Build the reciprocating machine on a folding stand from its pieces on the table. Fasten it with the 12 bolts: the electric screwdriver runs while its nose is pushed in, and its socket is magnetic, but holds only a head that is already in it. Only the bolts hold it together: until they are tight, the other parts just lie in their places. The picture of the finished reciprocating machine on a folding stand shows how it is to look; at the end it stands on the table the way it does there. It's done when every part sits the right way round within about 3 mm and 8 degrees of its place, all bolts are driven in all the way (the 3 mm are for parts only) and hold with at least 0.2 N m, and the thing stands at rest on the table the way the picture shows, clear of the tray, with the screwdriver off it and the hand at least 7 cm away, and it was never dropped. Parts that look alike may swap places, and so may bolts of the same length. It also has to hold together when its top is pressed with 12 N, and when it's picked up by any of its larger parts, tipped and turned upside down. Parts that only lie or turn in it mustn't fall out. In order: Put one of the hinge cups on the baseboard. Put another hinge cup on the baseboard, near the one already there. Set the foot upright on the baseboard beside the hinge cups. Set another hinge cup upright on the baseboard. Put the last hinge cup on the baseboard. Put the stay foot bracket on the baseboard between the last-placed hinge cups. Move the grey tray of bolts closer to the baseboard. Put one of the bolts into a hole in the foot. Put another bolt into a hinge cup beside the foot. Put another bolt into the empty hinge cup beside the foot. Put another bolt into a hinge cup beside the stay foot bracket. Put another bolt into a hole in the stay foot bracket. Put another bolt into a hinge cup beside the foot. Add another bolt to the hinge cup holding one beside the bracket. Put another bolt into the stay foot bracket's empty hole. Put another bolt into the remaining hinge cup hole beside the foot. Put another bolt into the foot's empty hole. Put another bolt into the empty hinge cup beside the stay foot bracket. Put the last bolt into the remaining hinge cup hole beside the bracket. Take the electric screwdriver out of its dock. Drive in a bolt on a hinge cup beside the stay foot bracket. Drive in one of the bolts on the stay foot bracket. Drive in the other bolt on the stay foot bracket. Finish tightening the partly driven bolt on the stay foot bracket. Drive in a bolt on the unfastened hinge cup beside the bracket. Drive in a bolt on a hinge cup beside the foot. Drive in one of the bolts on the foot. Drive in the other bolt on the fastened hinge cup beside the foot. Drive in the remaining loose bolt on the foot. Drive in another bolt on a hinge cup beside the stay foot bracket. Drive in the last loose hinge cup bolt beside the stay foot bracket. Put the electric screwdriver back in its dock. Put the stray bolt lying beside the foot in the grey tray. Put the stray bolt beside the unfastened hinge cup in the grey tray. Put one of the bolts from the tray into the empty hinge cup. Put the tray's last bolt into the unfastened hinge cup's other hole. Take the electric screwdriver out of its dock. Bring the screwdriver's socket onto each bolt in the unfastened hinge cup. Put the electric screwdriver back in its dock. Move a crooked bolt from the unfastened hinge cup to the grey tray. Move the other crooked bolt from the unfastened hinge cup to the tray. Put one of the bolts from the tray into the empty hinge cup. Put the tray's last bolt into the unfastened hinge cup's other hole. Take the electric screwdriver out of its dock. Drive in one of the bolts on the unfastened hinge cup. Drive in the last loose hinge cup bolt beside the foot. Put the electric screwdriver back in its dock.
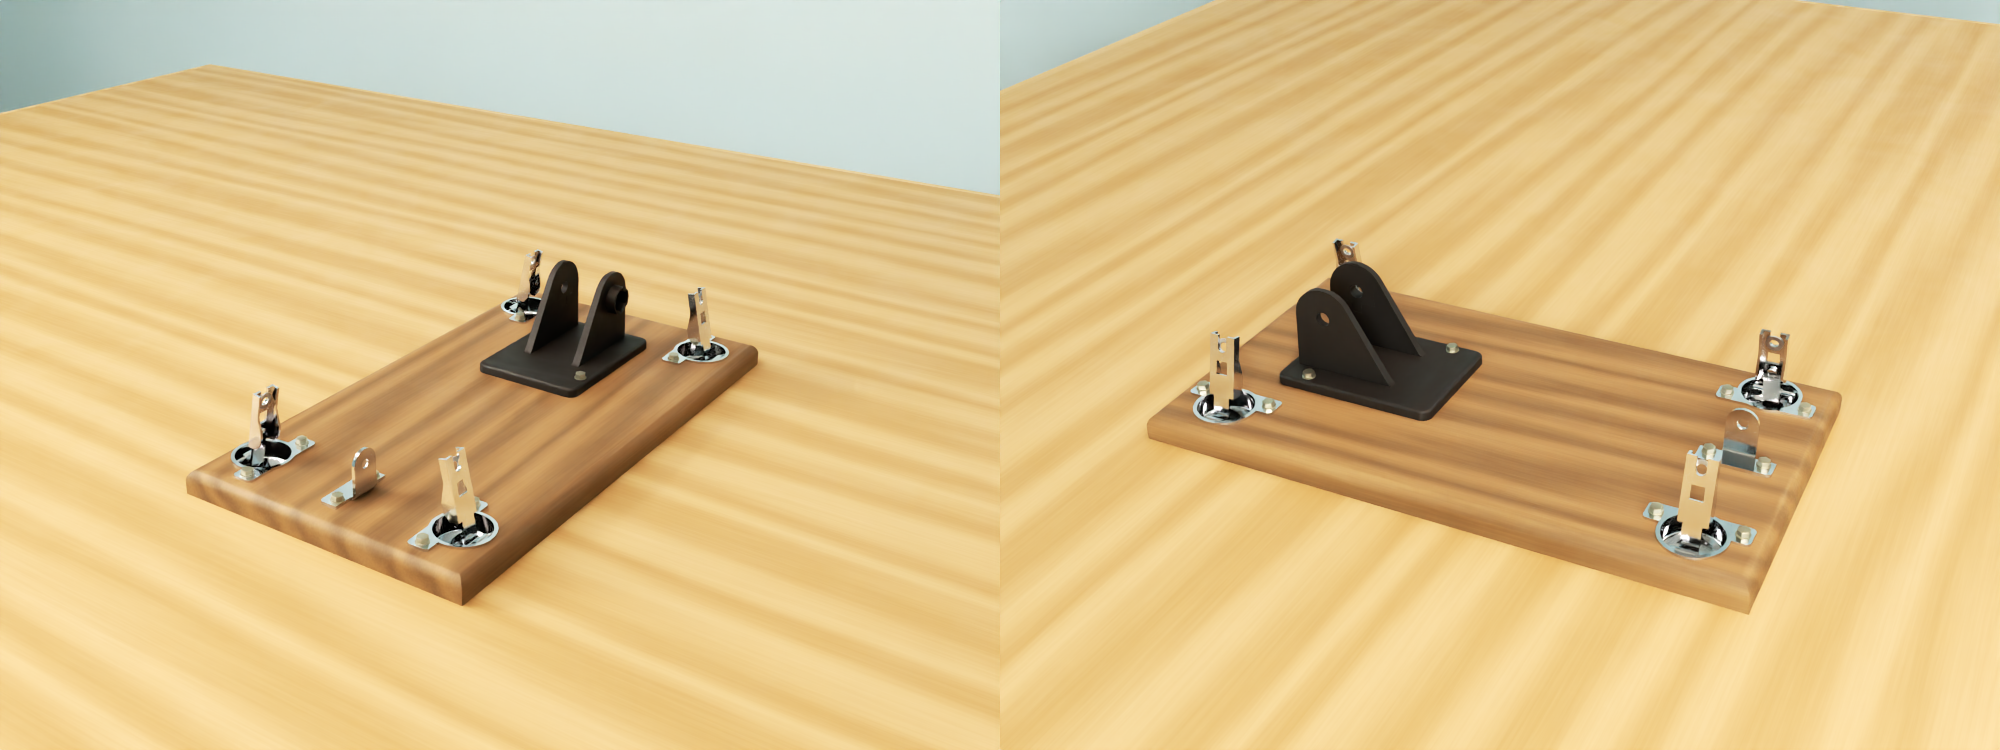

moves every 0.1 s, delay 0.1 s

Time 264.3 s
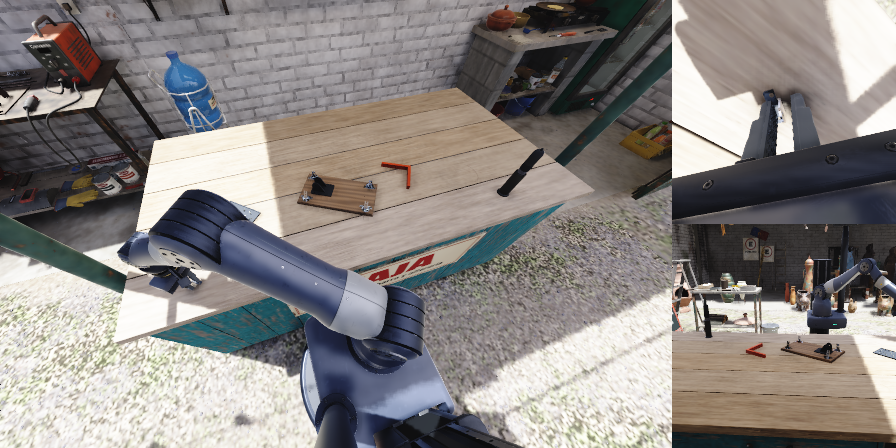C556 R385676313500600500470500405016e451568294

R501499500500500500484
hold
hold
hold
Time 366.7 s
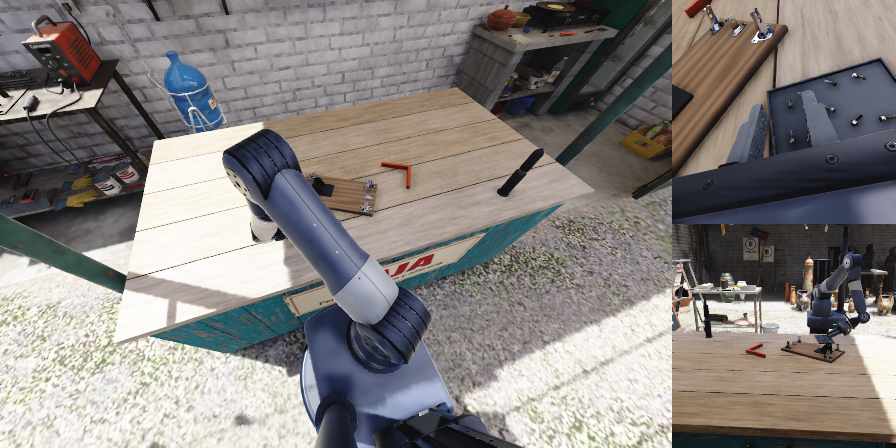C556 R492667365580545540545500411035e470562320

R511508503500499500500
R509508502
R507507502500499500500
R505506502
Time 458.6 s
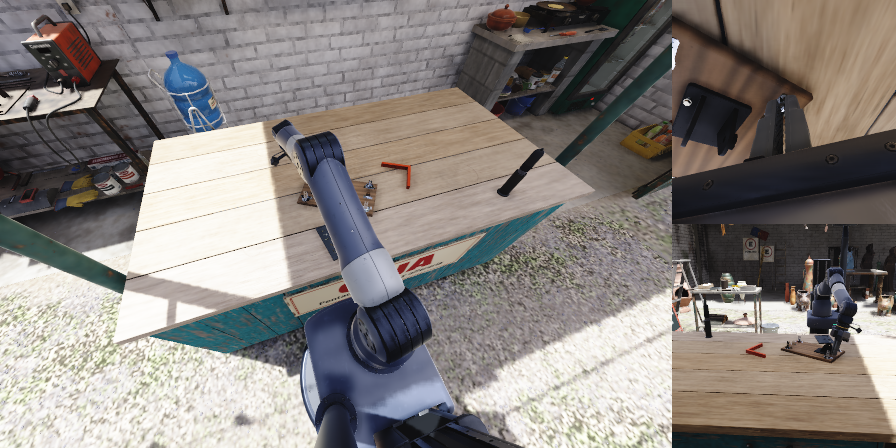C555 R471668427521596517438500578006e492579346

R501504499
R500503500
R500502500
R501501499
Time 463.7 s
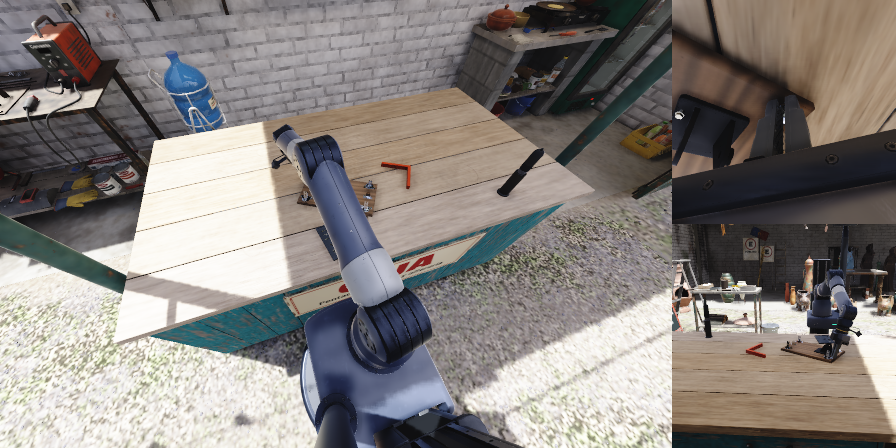C556 R469672430522596517438500578006e490583349

R502502498
R503502499
hold
R502502500
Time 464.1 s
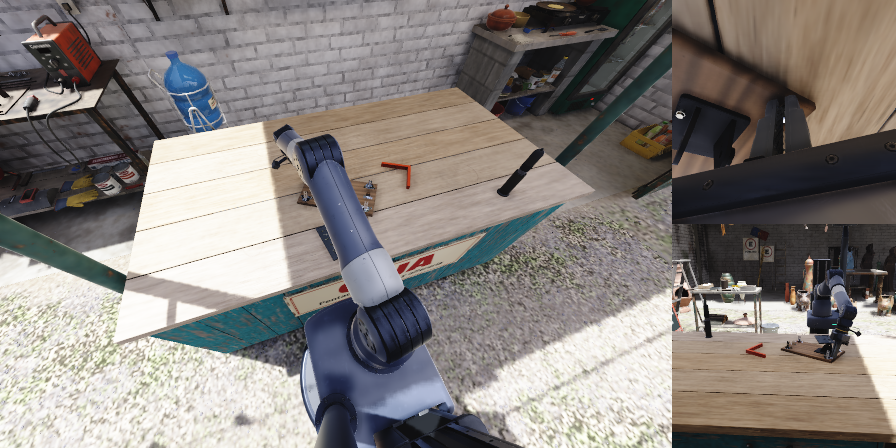C556 R469672430521596517438500578006e490582349

R500502500
R500501500
hold
hold
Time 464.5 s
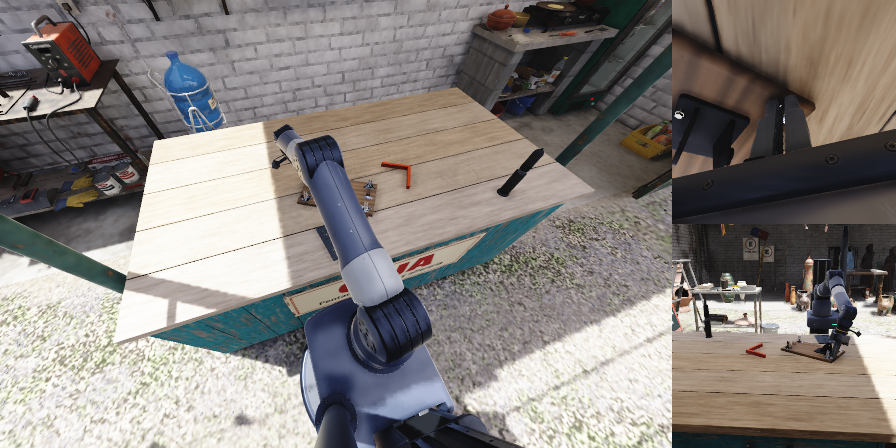C556 R469673430522596517438500578006e490583349

hold
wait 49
R500501499
R500501499500500501515
R500501499500500501507
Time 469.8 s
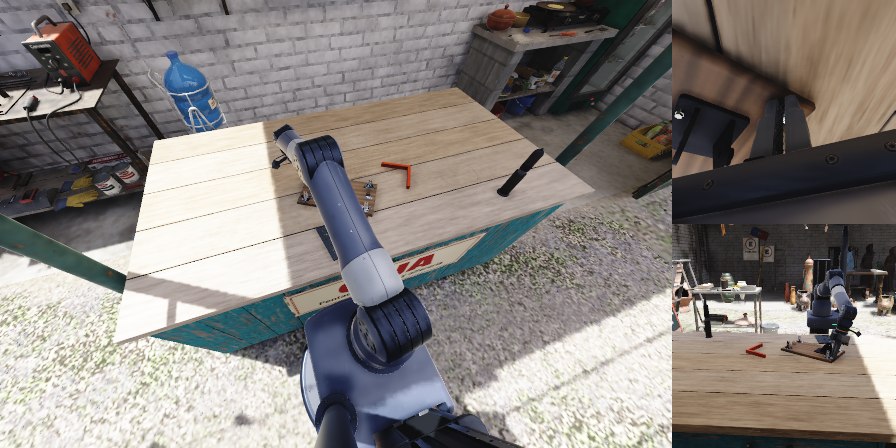C556 R469673430522596517438500578008e490583349

R501500499
R501500499500500500500
R501499499
R501498499
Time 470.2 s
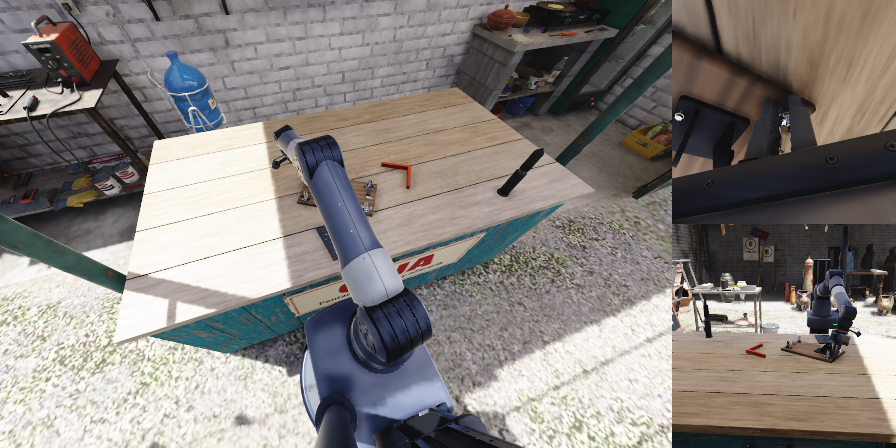C556 R469673430521596517438500578013e490583349

R500496499
R500493500
R500491500
R501489500
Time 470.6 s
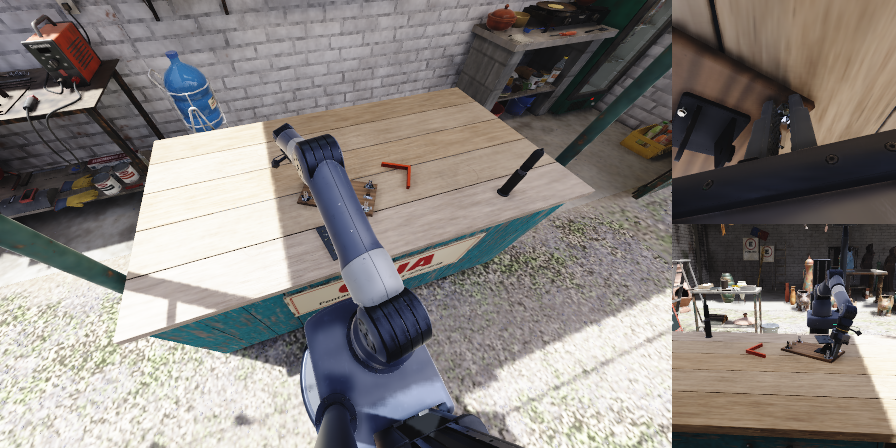C555 R471670428521596517438500578013e492581346

R501486500
R501484499
R501482499
R501480500
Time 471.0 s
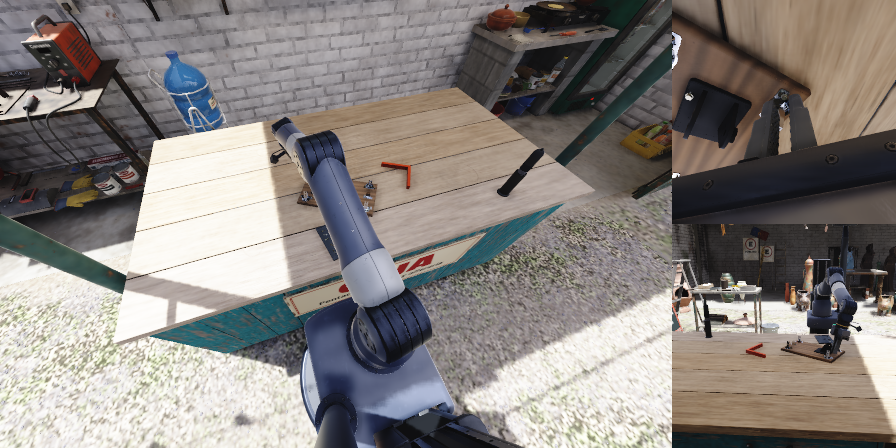C555 R471665427521596517438500578013e492579345

R502479497499500500500
R505479487497498501500
R507481477495495501500
R509487472491492502500
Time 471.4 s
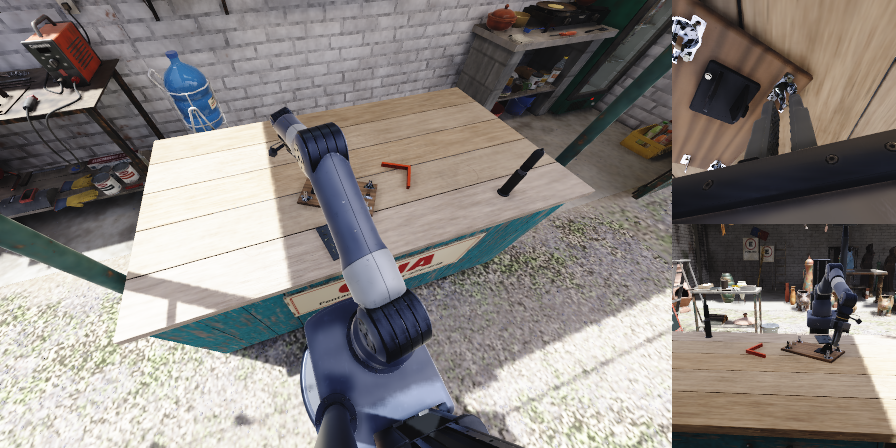C555 R472656424520597514436502577013e494573343

R508494472488490503500
R509497473487489503500
R508498475487488503523
R508500476486489503500
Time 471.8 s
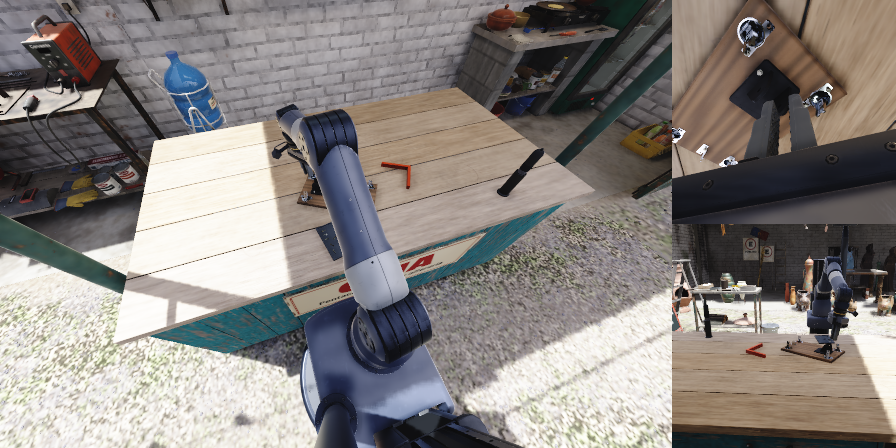C556 R473654415515599500425511565013e496565342

R507500476486489503500
R507500477487489503500
R508501477487489503500
R508502477487489504500
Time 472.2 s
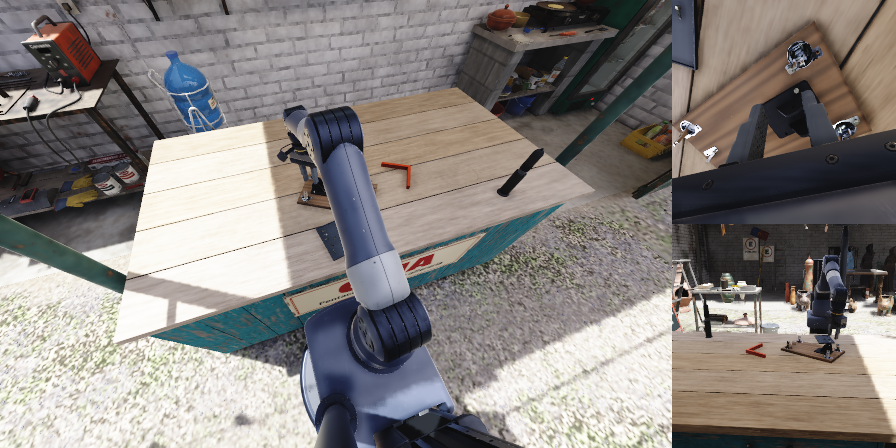C556 R476654405511598483414518548036e498563342

R507501477487488504500
R507501477486488503500
R507502478486489503500
R508503478487489503500
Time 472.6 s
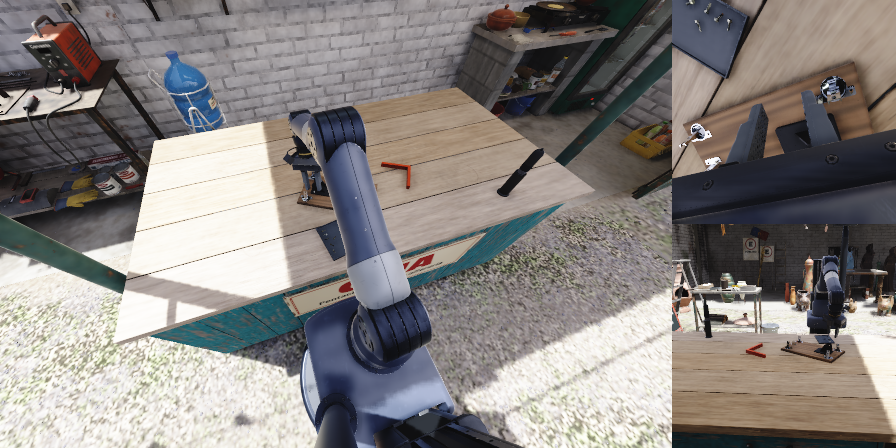C556 R479655395511593465406521528036e500564343

R508502477487488503500
R508502477487488503500
R507502478487489503500
R507502478487489503500
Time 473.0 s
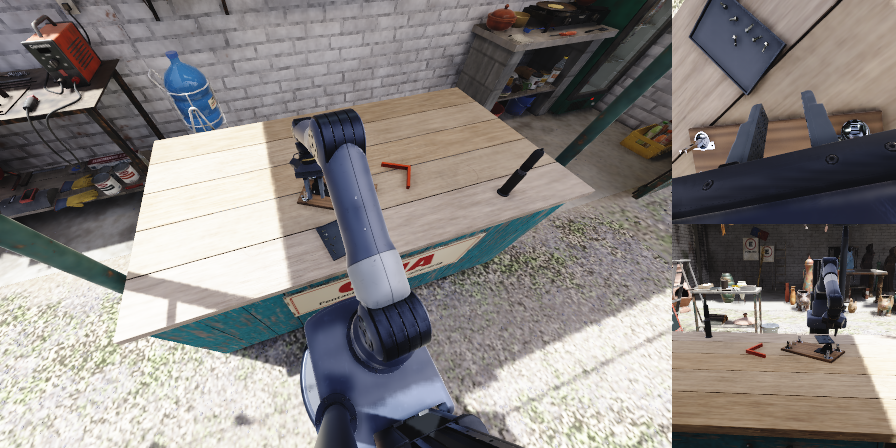C556 R482656385514586450402520507036e500565344

R507503477487488503500
R508503478487488503500
R508503477486489503500
R508503477486489503500
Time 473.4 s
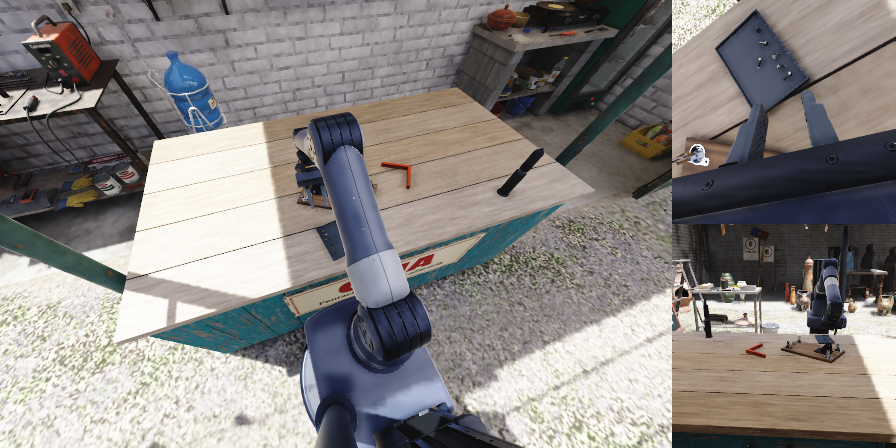C556 R485658376520575437402514486036e499568345

R507504477487489503500
R507504477487488503500
R508505477487488503500
R509505476487488503500
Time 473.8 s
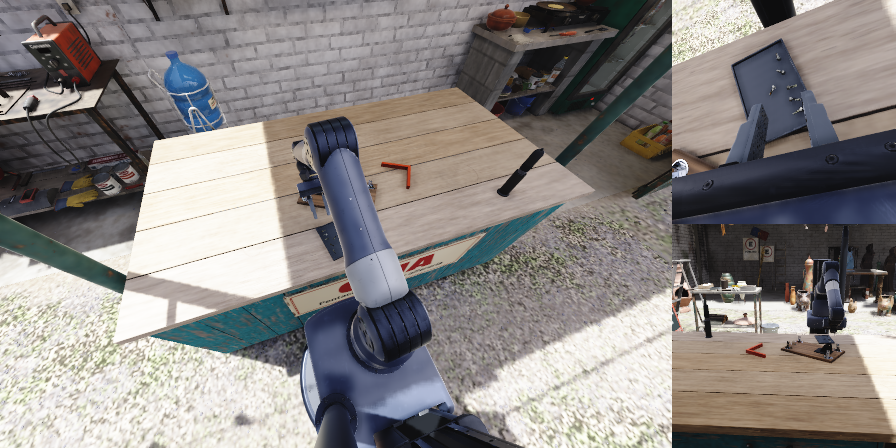C556 R488660366528562427406504467036e497571346

R509505476488489503500
R508506476489490503500
R508507477490491502500
R508507478492493502500
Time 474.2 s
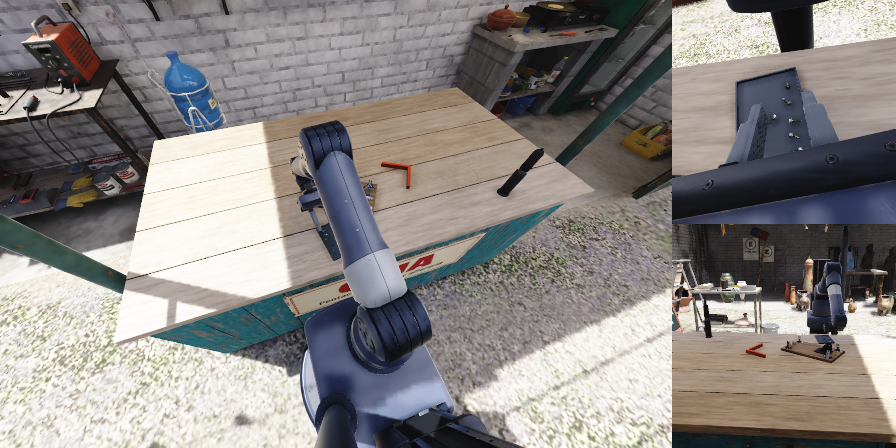C556 R491662355538550422412493452036e494573346

R507507480494495502500
R506507485497497501500
R505506490
hold
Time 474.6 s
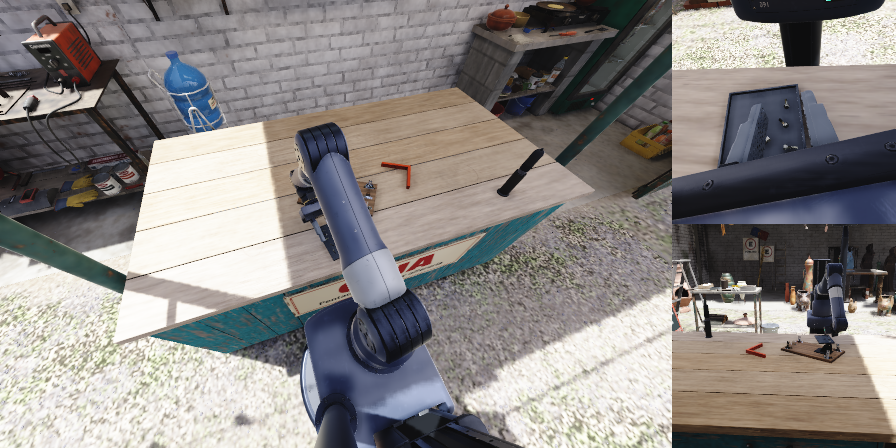C556 R494666348542545421416487447036e492573346

R501500498500500500500
hold
hold
hold
R501499500
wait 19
R501500498500500500476
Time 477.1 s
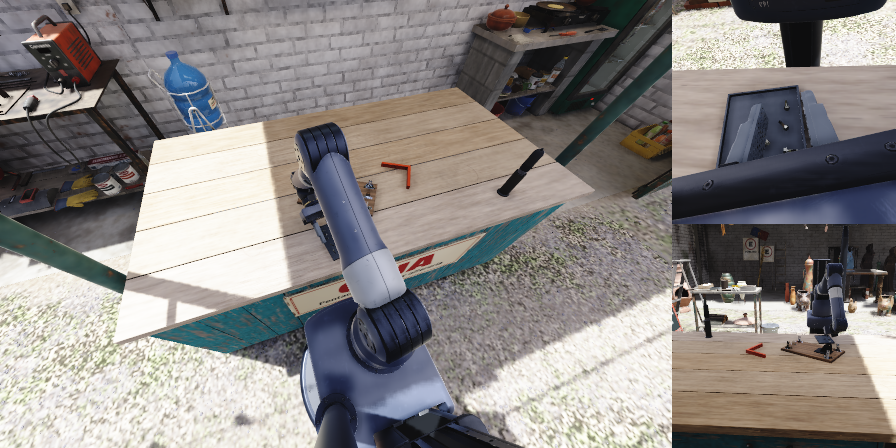C556 R494666348543545421416487447036e492573346

R503503494
R506506491500501500500
R506507490
R506507490
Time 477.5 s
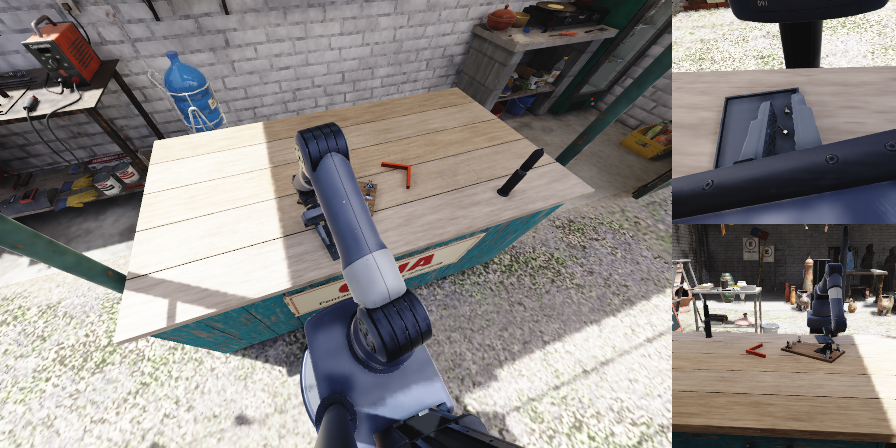C556 R496668345542545421415487448014e492573346

R504507493
R504507495500501500500
R503507496
R502505497
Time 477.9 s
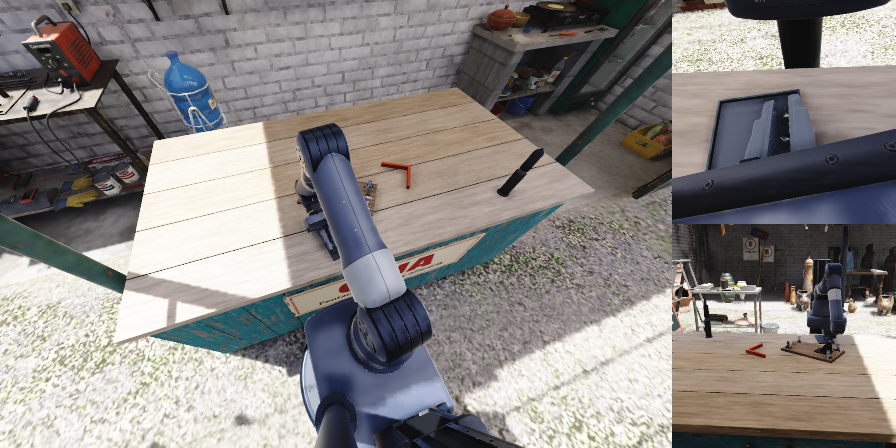C556 R497672342541544421415487449012e493574346

R501504498
R501503499
R501503499
R500502500
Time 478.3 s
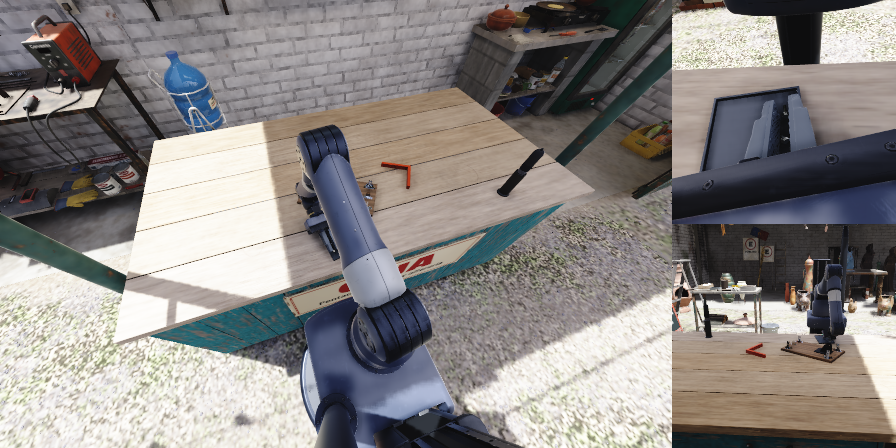C556 R497674342541545421415487449012e492575347

R500501500
hold
R501501500501500500488
hold
R501501500
